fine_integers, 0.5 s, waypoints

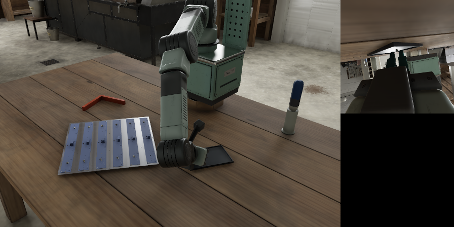R 340 266 26, -80 -24 -55, 29 -96 0, 12. Camera 975 748 609, -63 -61 -48, -70 72 0
34039,26640,2629,26168,3926,-14173,1210

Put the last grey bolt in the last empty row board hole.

34096,26557,2108,26167,3926,-14173,1210
